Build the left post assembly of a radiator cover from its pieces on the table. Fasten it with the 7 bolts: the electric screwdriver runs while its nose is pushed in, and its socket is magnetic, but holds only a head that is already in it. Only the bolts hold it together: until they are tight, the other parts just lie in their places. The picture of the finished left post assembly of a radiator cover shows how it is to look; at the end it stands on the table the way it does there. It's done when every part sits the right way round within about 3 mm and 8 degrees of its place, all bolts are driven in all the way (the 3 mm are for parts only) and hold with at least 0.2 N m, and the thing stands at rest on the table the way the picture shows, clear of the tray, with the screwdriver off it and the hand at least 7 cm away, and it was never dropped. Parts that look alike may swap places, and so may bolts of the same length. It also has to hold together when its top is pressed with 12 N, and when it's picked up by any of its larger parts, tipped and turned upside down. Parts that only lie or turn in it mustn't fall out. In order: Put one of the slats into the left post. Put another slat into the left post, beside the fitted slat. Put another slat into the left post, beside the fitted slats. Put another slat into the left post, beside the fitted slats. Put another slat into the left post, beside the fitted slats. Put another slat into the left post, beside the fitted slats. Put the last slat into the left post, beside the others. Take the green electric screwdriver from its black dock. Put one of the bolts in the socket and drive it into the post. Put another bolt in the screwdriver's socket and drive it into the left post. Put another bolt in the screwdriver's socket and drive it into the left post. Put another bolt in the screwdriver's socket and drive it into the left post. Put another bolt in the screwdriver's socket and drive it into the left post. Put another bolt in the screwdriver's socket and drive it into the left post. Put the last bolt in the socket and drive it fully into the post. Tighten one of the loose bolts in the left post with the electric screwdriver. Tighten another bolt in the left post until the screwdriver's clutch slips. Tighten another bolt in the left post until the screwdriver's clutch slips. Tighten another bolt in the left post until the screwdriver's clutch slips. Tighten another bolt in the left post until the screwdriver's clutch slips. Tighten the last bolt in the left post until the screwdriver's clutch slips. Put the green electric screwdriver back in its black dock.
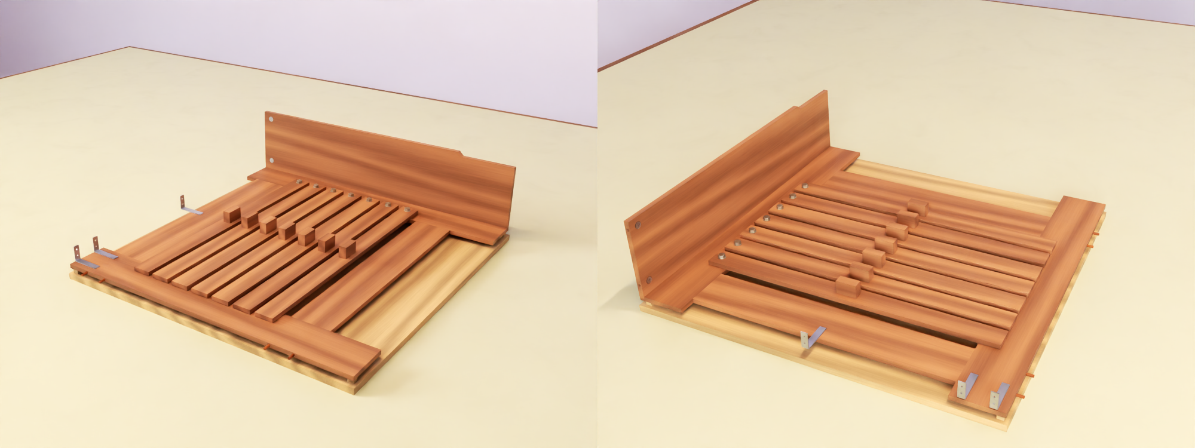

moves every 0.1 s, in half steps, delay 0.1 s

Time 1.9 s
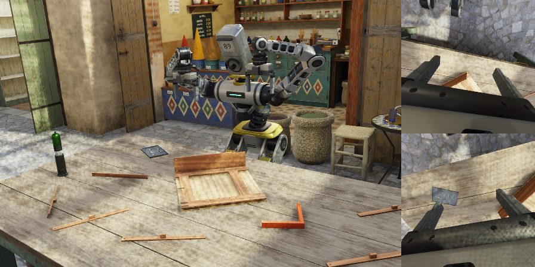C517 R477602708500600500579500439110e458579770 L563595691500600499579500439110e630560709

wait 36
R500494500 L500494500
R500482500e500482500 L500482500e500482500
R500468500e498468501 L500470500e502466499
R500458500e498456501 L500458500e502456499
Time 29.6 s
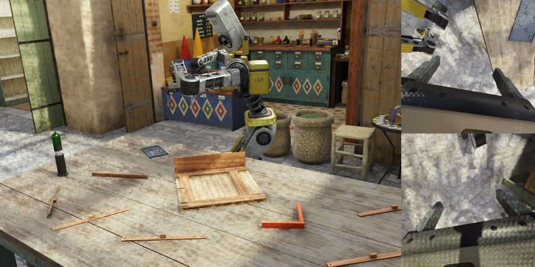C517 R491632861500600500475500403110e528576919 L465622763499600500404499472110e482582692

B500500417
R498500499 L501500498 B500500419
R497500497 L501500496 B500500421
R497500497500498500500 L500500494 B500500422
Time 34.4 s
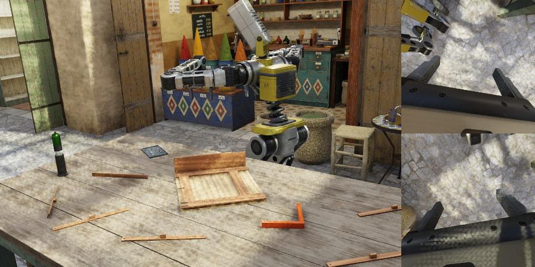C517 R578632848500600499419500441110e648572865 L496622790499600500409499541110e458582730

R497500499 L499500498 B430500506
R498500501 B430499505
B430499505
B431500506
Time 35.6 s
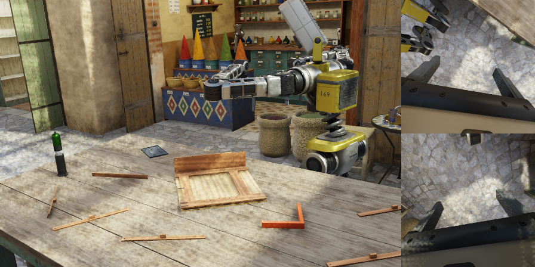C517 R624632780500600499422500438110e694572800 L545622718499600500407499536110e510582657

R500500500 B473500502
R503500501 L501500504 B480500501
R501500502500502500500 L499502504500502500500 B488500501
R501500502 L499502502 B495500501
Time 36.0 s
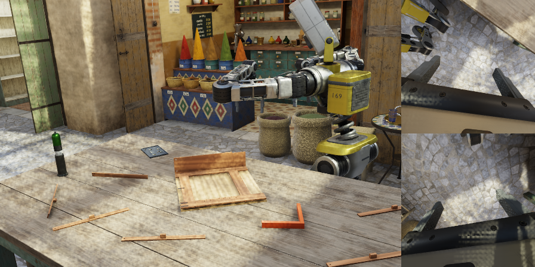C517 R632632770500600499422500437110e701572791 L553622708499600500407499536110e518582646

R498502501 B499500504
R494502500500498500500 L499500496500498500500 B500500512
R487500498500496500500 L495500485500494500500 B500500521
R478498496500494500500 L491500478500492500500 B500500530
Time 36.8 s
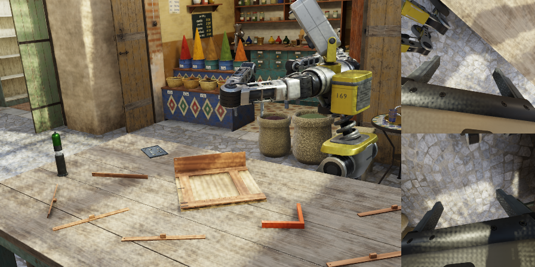C517 R615632766500600500435500424110e680572797 L549622689499600500402499518110e526582623

R481500490500494500500 L498500480500494500500 B500500566
R483500491500494500500 L501500482500494500500 B500500571
R486500492 L502500484 B500500575
R488500492500496500500 L502500486500496500500 B500500578
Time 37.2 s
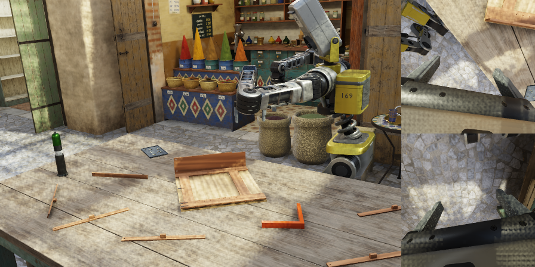C517 R593632755501600500456500410110e649572800 L548622665499600500400499493110e541581594

R493500493 L501500490 B500500579
R495500495500498500500 L501500494500498500500 B500500580
L501500496 B500500579
L501500498 B500500578
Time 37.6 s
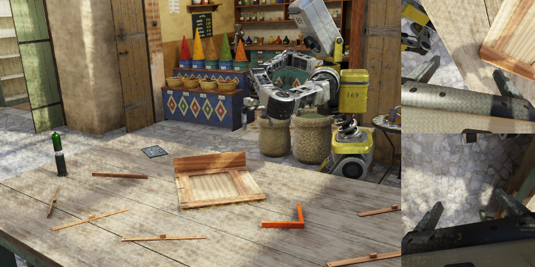C517 R573632738501600500482500402110e616572796 L554622640499600500406499467110e566581570

R501500503 L499500502 B500500575
R504500506 L498500506 B500500572
R505500509499502502500 L496500509500502500500 B500500567
R506500510499504502500 L494500510500504500500 B500500561
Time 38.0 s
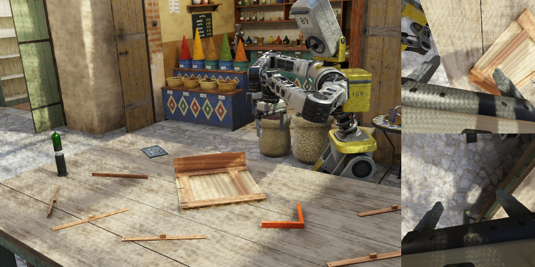C517 R561632721501600500505500400110e589572787 L565622620499600500416499446110e592581554

R507500511500504500500 L491500511498506499500 B500500555
R507500517500506500500 L488500514498506499500 B500500548
R507500520500506500500 L488500516500506500500 B500500540
R509500520500506500500 L486498517500506500500 B500500532
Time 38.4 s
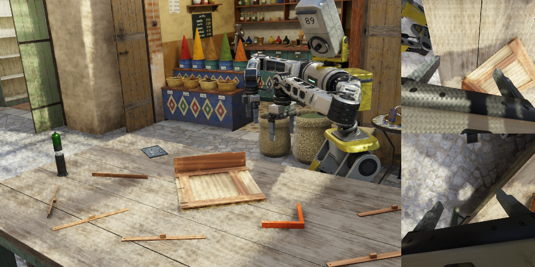C517 R555632708500600500519500402110e573572778 L573622609499600499424499435110e609582549

R509500521500508500500 L484500518500506500500 B500500523
R508500524500508500500 L482500519500508500500 B500500514
R509500525500508500500 L482500519500508500500
R509500525500508500500 L483500517500508500500
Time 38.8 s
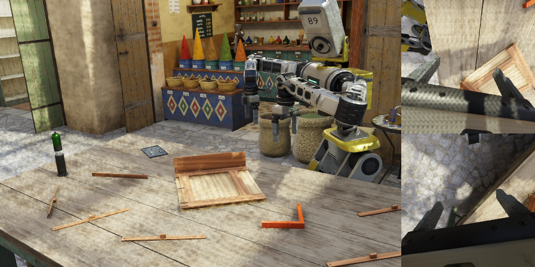C517 R554632706500600500521500402110e569573777 L574622608499600499426499433110e613582549

R506500520 L486500514500506500500
R503500511500502500500 L492500509
R502500504 L497500503
hold
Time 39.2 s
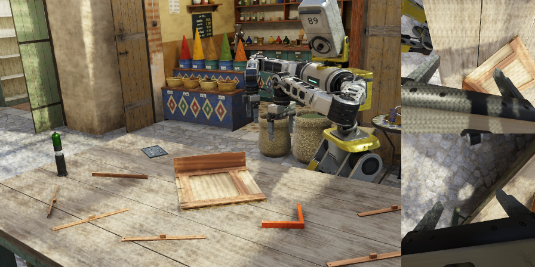C517 R556632710500600499517499401110e572573781 L572622611499600499423499436110e608582551

hold
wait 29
L499500499
L493504482
L485506461500502500500
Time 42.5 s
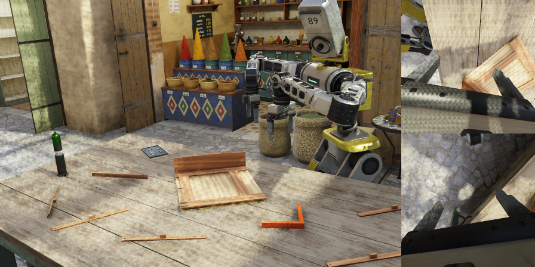C517 R556632710500600500517499401110e572573781 L571622610499600499423499436110e608582551

L477510440499504499500
L471514426499504499500
L466516414499504499500
L464516410497506500500
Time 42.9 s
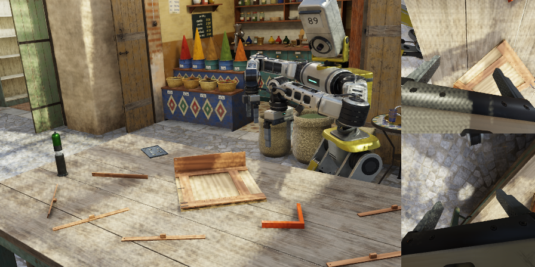C517 R556632710500600499517499401110e572573781 L566625596500600499421499438110e615583548

L465518406497506500500
L465516403497504500500
L465518400497504500500
L465518398497506500500
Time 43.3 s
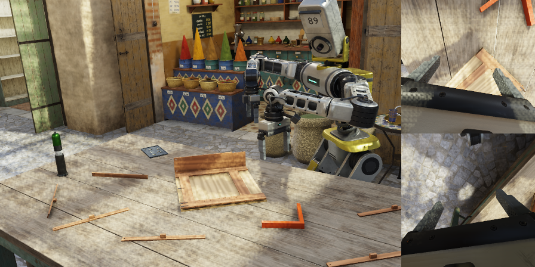C517 R556632710500600499517499401110e572573781 L558628575501600497419499441110e621584546

L462518400499506499500
L462520403497506500500e485498505
L470520404496506499500
L481520401496506499500
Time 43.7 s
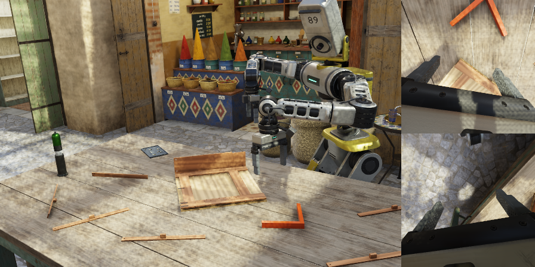C517 R556632710500600500517500401110e572572781 L550633550503600496416500446110e620585546

L494524400497506500500
L506524398497506500488
L525520402494510500500
L538516409493514499482
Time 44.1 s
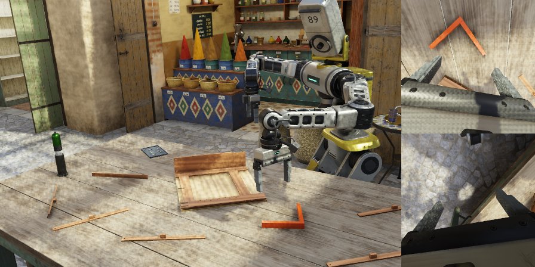C517 R556632710500600500517500401110e572573781 L551638531504600494414500449098e619586546

L550518415493516499500
L558522422494516497491
L569522428494514497500
L576518435494514497490
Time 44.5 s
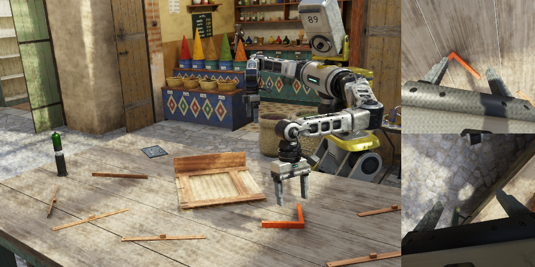C517 R556632710500600500517499401110e572573781 L563642512505599490408500460078e626586545

L582516435494514500500
L585518434494512500490
L586520436496512499500
L585522434496512499491
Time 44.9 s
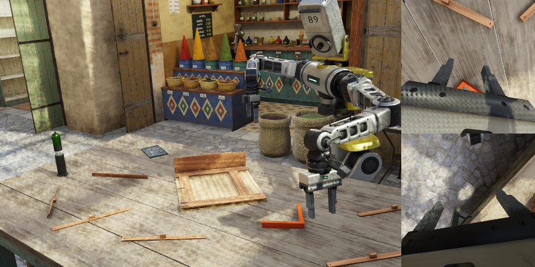C517 R556632710500600499517499401110e572573781 L581646498504599485405500470058e639584543

L583522433494512497500
L582520435494514497491
L575520442494514500500
L563520449494512500500
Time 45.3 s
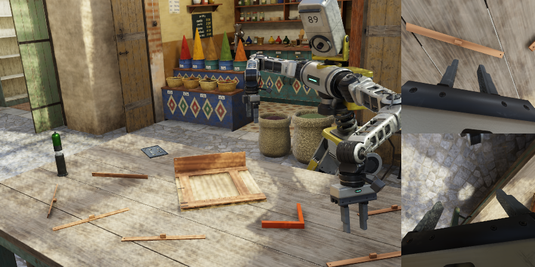C517 R556632710500600499517499401110e572573781 L601652482504598481402500481040e648581543

L544520465
L525520480
L511512491
L503504497
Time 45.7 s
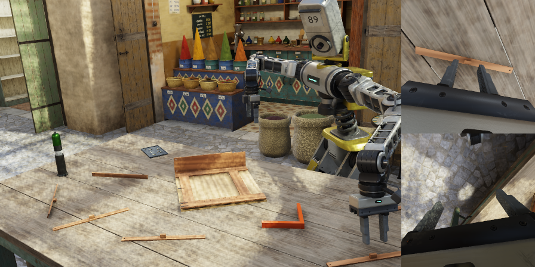C517 R556632710500600500517499401110e572573781 L608655477503598479401500484040e648582543

hold
hold
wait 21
L500502500
L499514501
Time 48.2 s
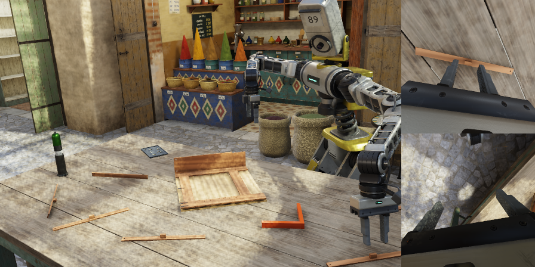C517 R556632710500600500517499401110e572573781 L608655476503598479401500483040e648582543

L496532504500500500503
L496538504
L499534501500500500494
L500530500
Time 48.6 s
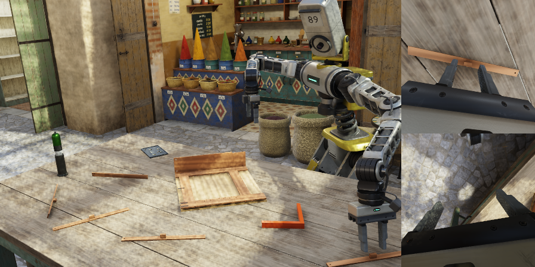C517 R556632710500600500517499401110e572573781 L607662477503598479401500483043e646584543

L499526501
L500514500
hold
hold
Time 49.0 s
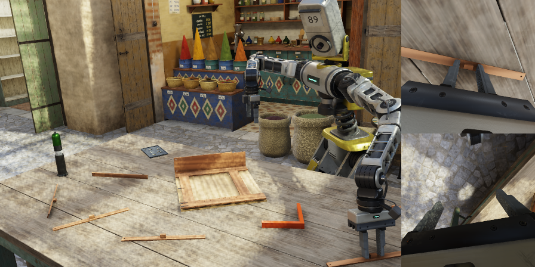C517 R556632710500600500517499401110e572573781 L608666477503598479401500484034e645586543

L500500500500502500476
hold
hold
hold
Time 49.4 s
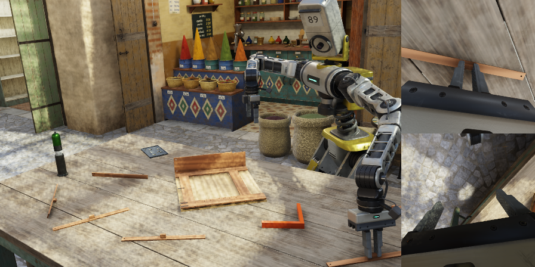C517 R556632710500600500517499401110e572573781 L608666477503598479401500484017e645586543

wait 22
L500494500
L501472501
L497450506500498500500
L483436517500492500500
L465438530500484500500
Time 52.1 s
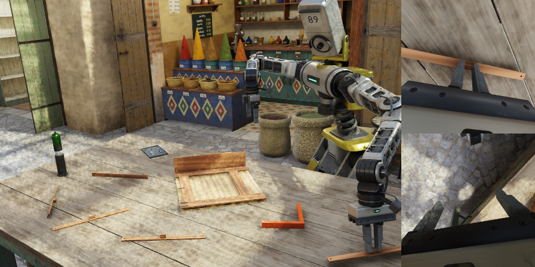C517 R556632710500600500517500401110e572573781 L607660478503598479401500484017e647583543

L446456545500470500500
L432474557501458499500
L424484563501456499500
L422486564500456500500
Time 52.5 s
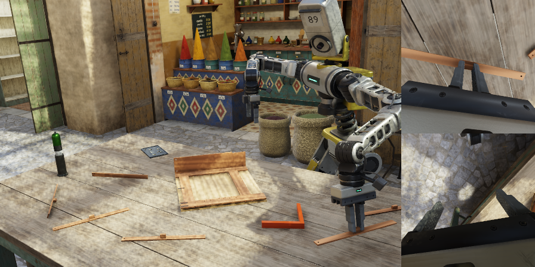C517 R556632710500600500517500401110e572573781 L596650487508598480407500463017e646582543

L425486564500458500500
L425486567500458500500
L425488570500458500500
L428492575500456500500
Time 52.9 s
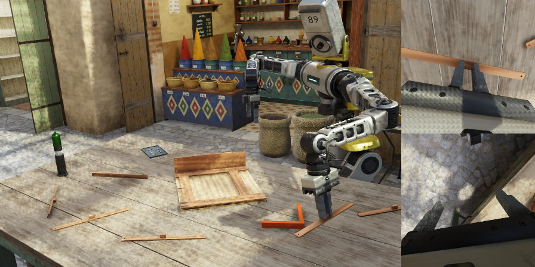C517 R556632710500600500517500401110e572573781 L579647501514598483424499435017e636586543

L435492579500454500500e445506511
L442488583500454500500
L450484590500452500500
L458484596501454501500
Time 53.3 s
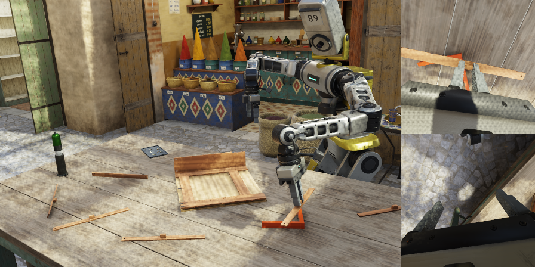C517 R556632710500600500517500401110e572572781 L565644519518598488450499413017e624588546

L470486598501466501500
L482490599501476499500
L492492601501480499500e493500502
L504492600501480499500
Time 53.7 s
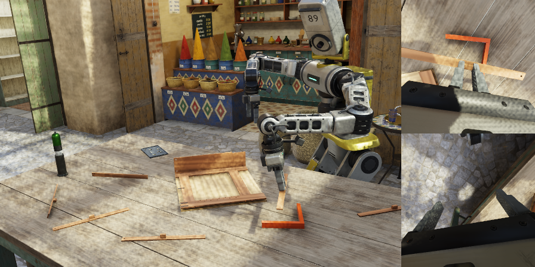C517 R556632710500600500517500401110e572572781 L558641540520598493475499403017e619590547

L515488597501482501500
L522488596501482501500
L526488597501482499500
L528488598501484499500
